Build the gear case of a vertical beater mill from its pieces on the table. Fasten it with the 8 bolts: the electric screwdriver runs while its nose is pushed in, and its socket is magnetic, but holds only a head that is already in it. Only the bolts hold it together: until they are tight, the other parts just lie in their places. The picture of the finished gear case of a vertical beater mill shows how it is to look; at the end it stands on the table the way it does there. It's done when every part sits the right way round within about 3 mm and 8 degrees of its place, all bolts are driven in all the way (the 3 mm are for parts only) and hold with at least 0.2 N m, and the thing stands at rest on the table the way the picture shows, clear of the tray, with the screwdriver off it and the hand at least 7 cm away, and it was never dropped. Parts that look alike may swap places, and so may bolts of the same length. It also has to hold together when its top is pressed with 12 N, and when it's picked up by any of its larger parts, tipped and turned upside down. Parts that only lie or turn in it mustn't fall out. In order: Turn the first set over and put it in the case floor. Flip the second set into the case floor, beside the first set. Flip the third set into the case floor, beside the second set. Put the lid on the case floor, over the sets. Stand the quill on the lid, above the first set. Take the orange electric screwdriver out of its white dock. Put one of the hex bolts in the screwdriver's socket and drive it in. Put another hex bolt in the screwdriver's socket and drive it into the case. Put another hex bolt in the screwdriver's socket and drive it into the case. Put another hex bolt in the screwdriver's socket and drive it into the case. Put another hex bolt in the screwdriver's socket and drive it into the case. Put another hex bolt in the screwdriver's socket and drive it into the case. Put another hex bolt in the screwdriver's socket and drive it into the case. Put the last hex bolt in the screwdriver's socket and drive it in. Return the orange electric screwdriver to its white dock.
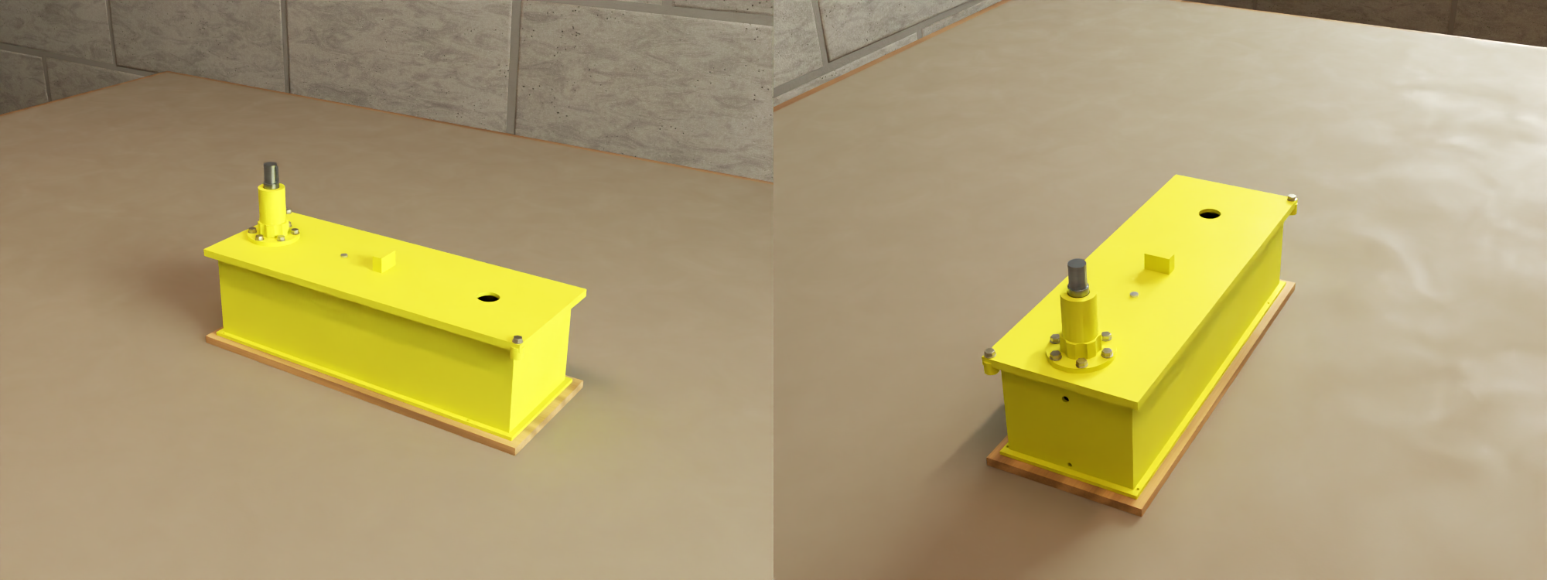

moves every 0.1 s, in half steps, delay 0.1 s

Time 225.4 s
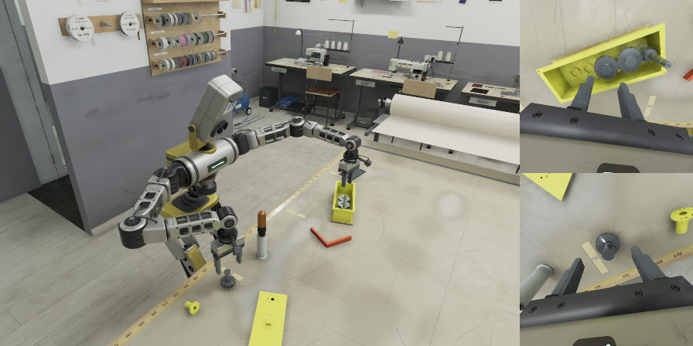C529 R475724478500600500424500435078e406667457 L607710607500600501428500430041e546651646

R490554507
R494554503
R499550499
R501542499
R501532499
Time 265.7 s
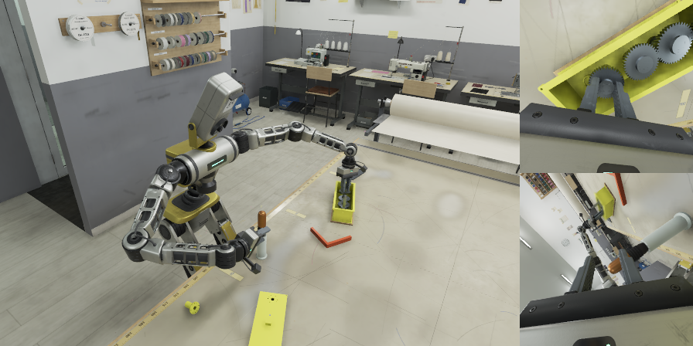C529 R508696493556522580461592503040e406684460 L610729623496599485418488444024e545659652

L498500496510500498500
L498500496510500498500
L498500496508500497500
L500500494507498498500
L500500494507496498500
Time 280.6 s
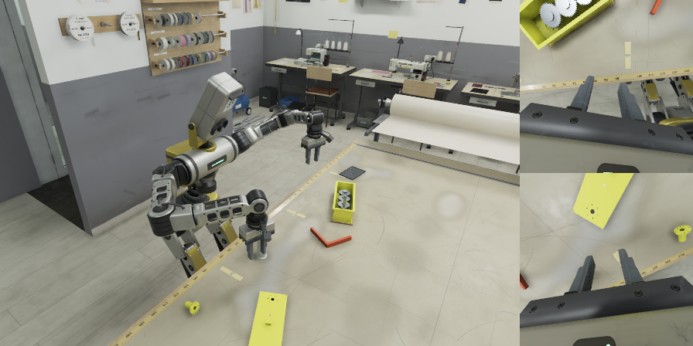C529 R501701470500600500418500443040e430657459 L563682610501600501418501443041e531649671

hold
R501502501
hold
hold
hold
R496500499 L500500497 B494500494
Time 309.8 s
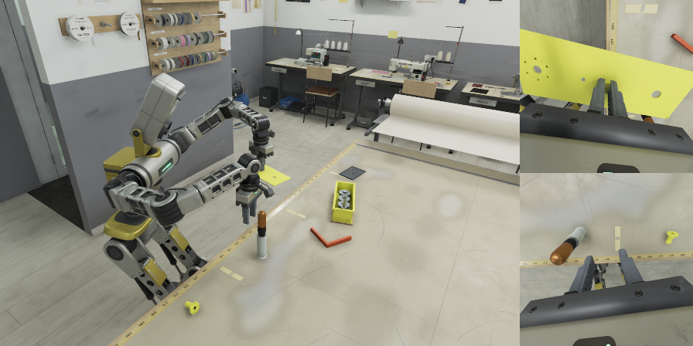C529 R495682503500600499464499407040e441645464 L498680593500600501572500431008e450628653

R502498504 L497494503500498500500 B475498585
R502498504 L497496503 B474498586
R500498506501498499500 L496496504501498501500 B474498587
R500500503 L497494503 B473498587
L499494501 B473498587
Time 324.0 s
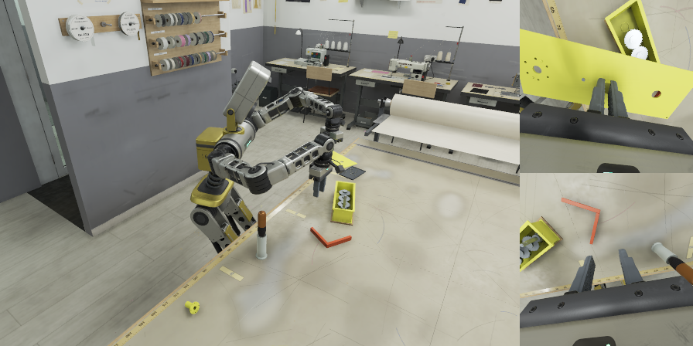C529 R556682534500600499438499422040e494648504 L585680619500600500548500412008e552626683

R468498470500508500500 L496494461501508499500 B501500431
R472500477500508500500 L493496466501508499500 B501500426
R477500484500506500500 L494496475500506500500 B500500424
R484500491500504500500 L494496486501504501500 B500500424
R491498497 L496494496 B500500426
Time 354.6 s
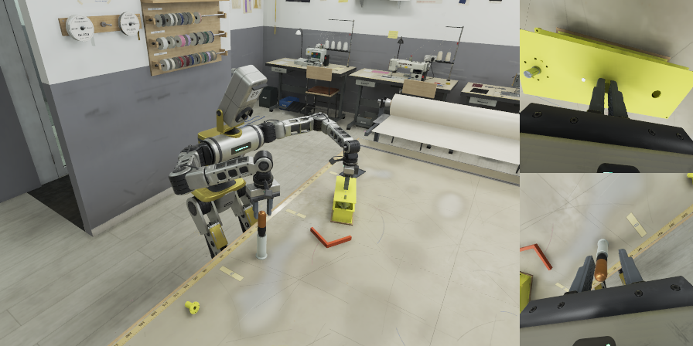C529 R505681500499600499409499458040e436648504 L608717610499600494524507597008e579656679

L499496499507502498500
L500500500507502498500
L500508500504500501500
L500518500502500504500
L500520500502500504500
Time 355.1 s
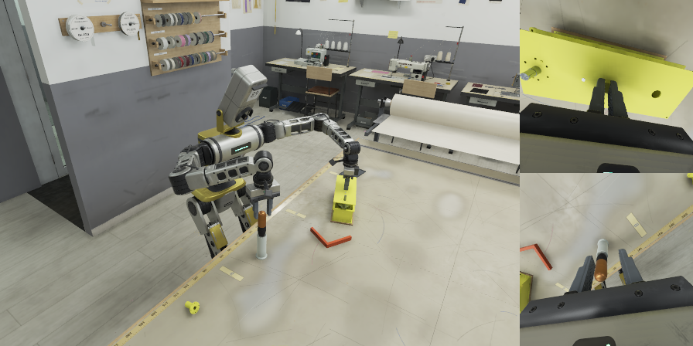C529 R505681500499600499409499458040e436648504 L608718610499600499524501597008e580656676

L501518499502502504500
L501512499500502506500
L501508499500502506500
L501504499
L501502499
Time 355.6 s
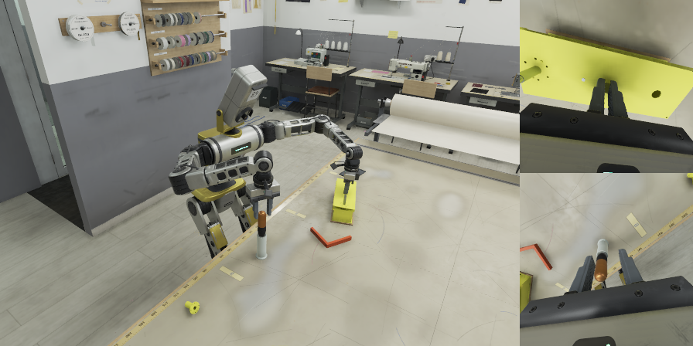C529 R505681500499600499409499458040e436648504 L608724610494600501525501597008e581657674

L501502499
L500500500
L500500500
L497500500
L497500500500498500500
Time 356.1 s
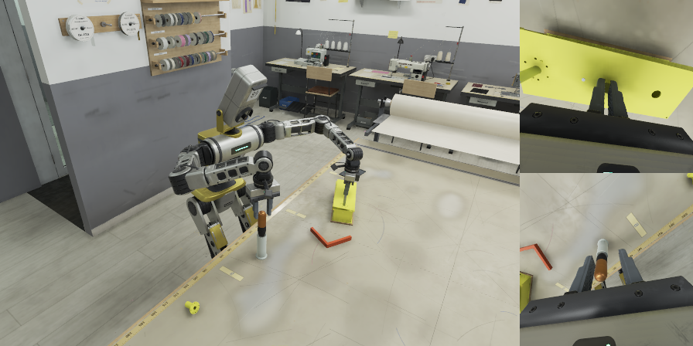C529 R505681500500600499409499458040e436648504 L608725610494600500526501597008e581658674

L496500502500496500500
L494500500
L494500500
L494500500
L494500500500498500500
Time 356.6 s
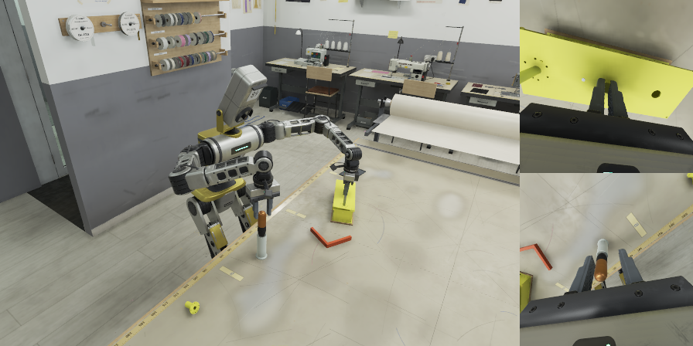C529 R505681500499600499409499458040e436648504 L608725610495600500524501597008e581658675

hold
L497500500500500497500
L497500500501502496500
L499500499500502494500
hold
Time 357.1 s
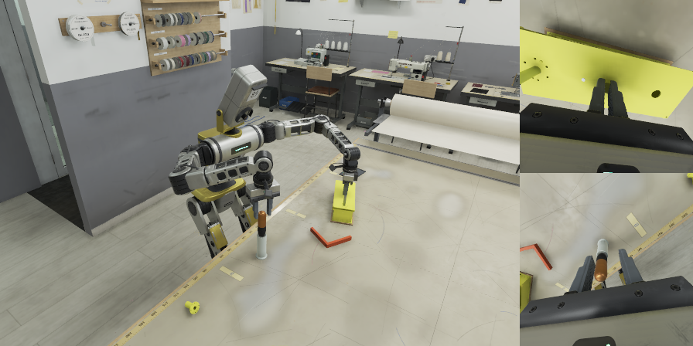C529 R505681500499600499409499458040e436648504 L607725610498600499523501597008e580658676

L499496499499502499500
L499498499499502499500
hold
L500498500
hold
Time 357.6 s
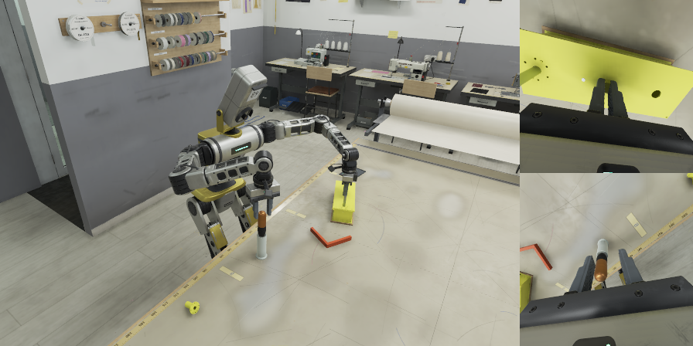C529 R505681500499600499409499458040e436648504 L607726610500600499524501597008e580658676

L499498499
hold
hold
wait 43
L499498499499500501507
hold
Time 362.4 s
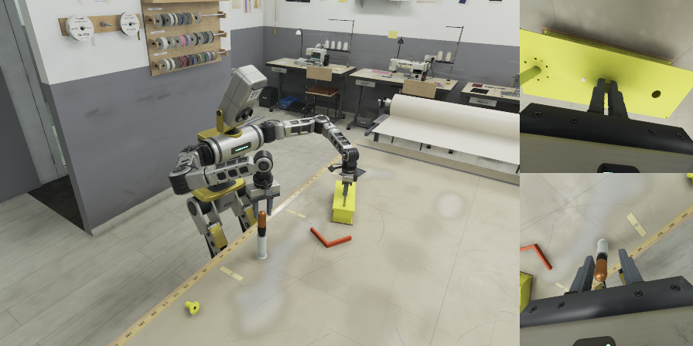C529 R505681500499600499409499458040e436648504 L607726610500600500524500597008e580658676

L499502499500500500514
L499500499500500500511
L501496501500500500504
L503484503
L500476506500492500510
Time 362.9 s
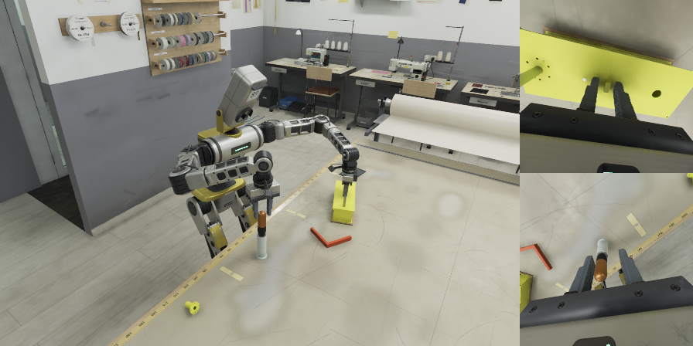C529 R505681500500600499409499458040e436648504 L608725610500600499524501597026e580658675

L500474508500478500500
L503478514500462500518
L506486522500444500500
L506494528500432500519
L506498528500428500500
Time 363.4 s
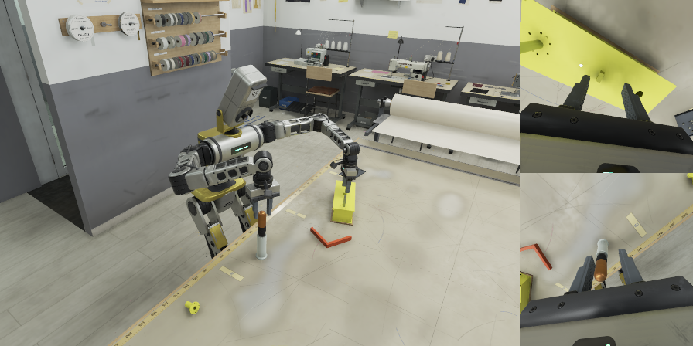C529 R505681500500600499409499458040e436648504 L608720615500600499483501599072e579657680

L506498528501428501514e492496520
L506500528501426501500
L506500528501426499511
L506504528501426499500
L508504527500428500509
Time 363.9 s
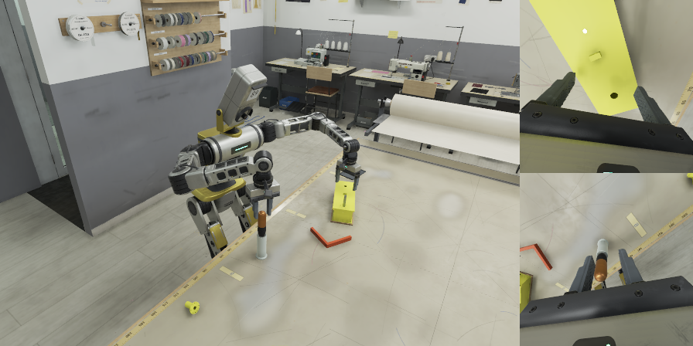C529 R505681500500600499409499458040e436648504 L610720622501600500424501565097e576658686

L506504525500432500500
L506504522500442500504
L505502515500458500500
L503502511500476500500
L500500506500490500500
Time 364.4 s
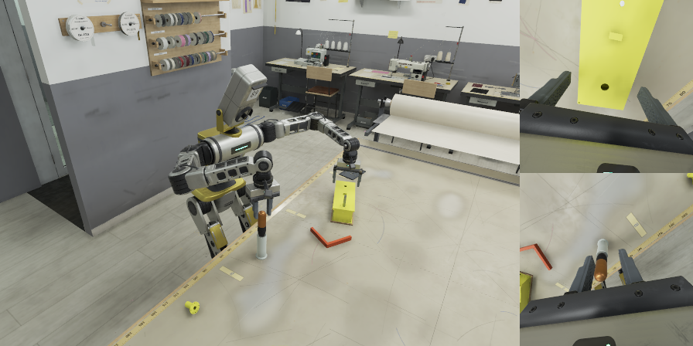C529 R505681500500600499409499458040e436648504 L611721627501600500403501526110e575659689

hold
hold
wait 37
L500502500
L500510500
L499518501501500501500
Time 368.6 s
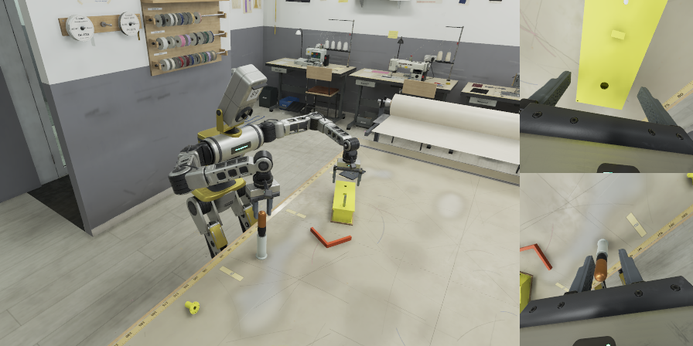C529 R505681500500600499409499458040e436648504 L611721627501600500403501524110e575659689

L499524501
L500526500
L500524500
L500518500500500500481
L501508499
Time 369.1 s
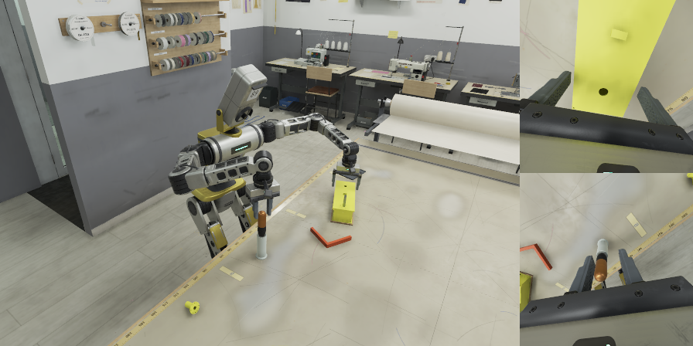C529 R505681500500600499409499458040e436648504 L611727627500600501403500524109e575660688

L499504499
L500504500500500500490
L500504500500500500490
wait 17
L499504499500500500514
L499504499500500500509
L500504500
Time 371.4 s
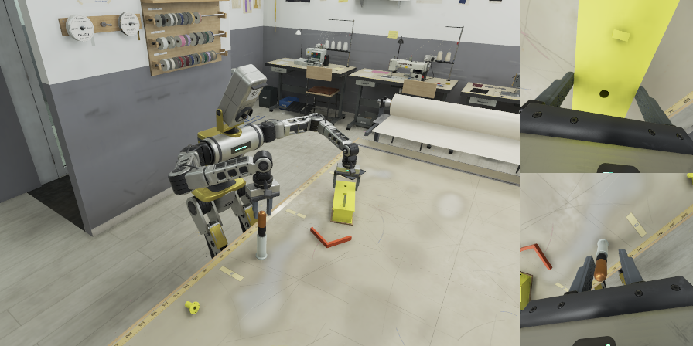C529 R505681500500600499409499458040e436648504 L611728627500600501403500524110e575660688

hold
hold
L500498500
L500496500
L500486500
L503472500
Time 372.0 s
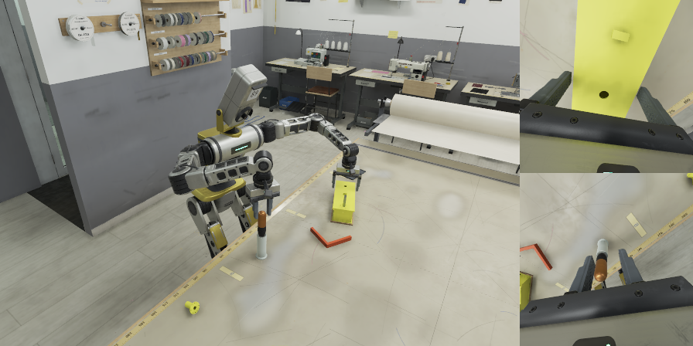C529 R505681500500600499409499458040e436648504 L611728627500600501403500524109e575660689

L503452500e499484501
L503438500
L500444500
L497458500
L499476499
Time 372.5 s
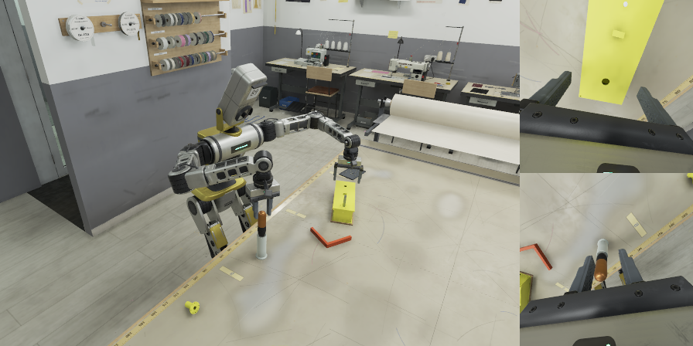C529 R505682500500600499409499458040e436647504 L612715627501600500403501524109e575657689

hold
hold
L500500500
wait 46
R499500499500502500500
R494504495500508500500
R488510486500518500504e484492502
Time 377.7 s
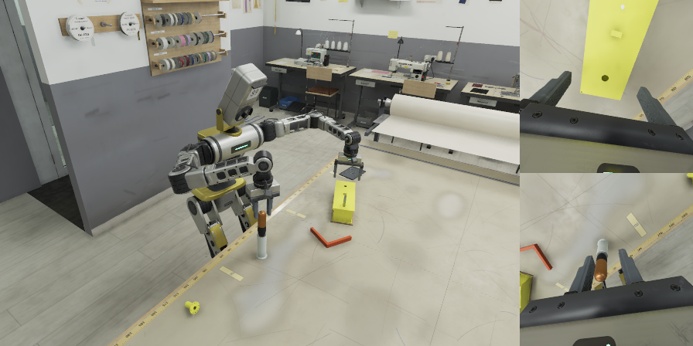C529 R505681500500600499409499458040e436647504 L611713627501600501403500524109e575657689

R477518472500534500500
R465522461500550500504
R456532450500564500500
R450538445500574500505
R447538442500576500500
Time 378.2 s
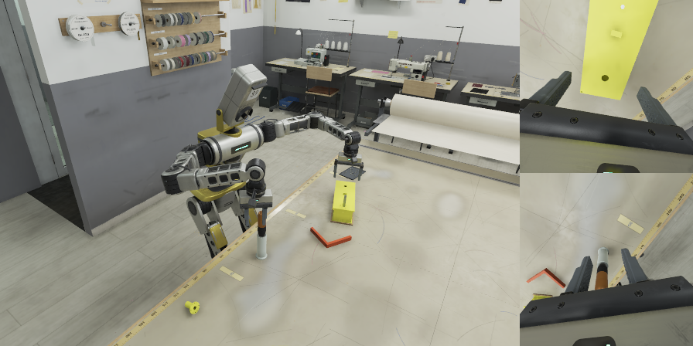C529 R496688491499600500400499501053e426650503 L611712627501600501403500524109e575658689

R447538442500576500504
R447538442499576499500
R447540442499576499500e465510505
R449538441500576500500 Le500494500
R452536441500576500500e479512502
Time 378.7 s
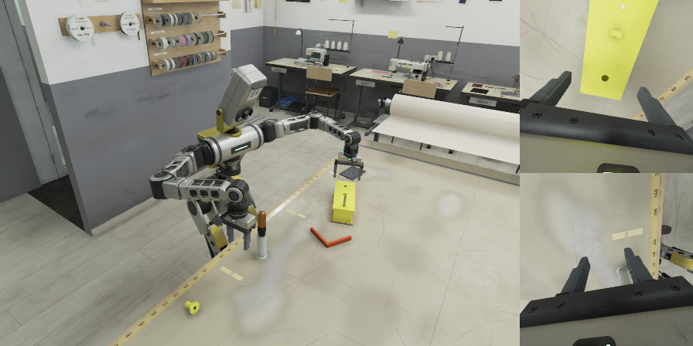C529 R483698477500600500421500561057e417653504 L611713627501600501403500524109e575658689

R450538442499576501500
R447544442500576500505
R447538442499574499500
R446538444500576500500
R446538444499576501497
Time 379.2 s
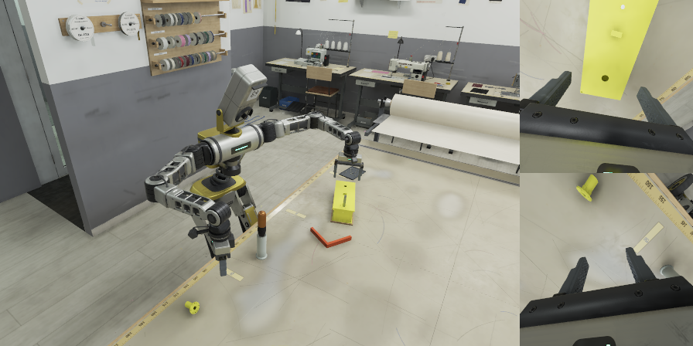C529 R470708461500600500480500598062e413657504 L611713627501600501403500524109e575658689

R450536442499574501500
R452538446500570500500
R458542452500562500500
R468542464499546501500
R482540478497530500500
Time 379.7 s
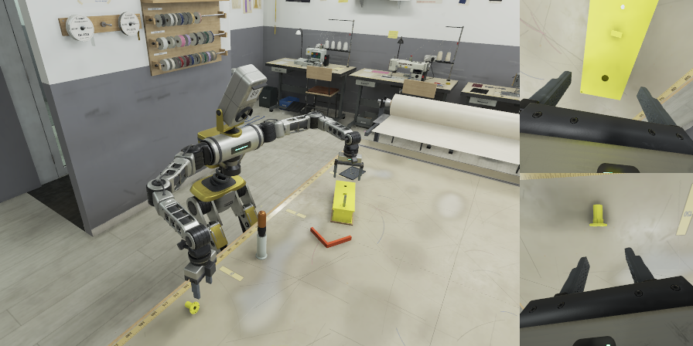C529 R457718446500600501546499589059e414661504 L611713627501600501403500524109e575658689

R493530490499514499500
R497520497500504500500
R500510500
hold
hold
